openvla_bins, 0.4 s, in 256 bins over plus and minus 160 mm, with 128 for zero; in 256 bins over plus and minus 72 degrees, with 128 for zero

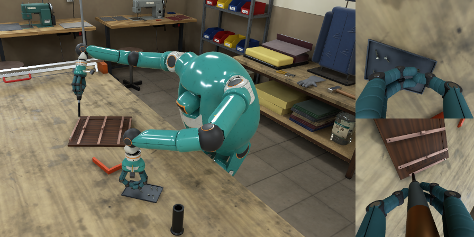R -547 -146 1795, -7 100 3, -19 1 -98, 20, tips 0 -19 144, 12 18 145, -12 19 146. L -178 279 1307, -5 88 46, -100 -4 -3, 0, tips 0 5 129, 12 -4 130, -12 -3 130. Base. Camera 890, 5 -88 -47

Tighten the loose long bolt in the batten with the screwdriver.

128 141 74 139 121 126 10 128 128 128 128 128 128 128 128 128 128 128 128 128 128 128 0 128 128 128 128 128 128 128 128 128 128 128 128
